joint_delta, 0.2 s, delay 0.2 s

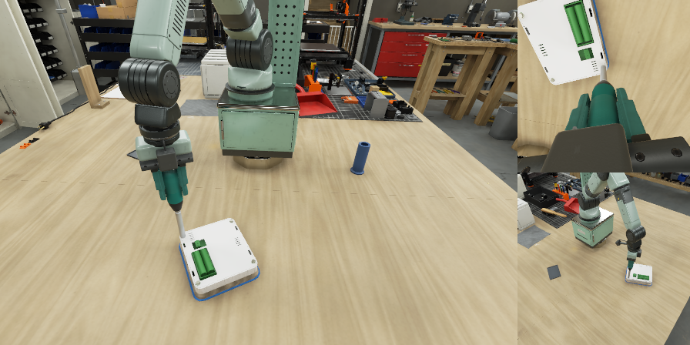R joints 20 38 4 107 -4 35 -38, 449 -165 180, 0 0 -100, 41 -91 0, 34. Camera 887 24 534, -82 -2 -57, -4 100 2

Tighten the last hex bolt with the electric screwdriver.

R499504499504499489501466
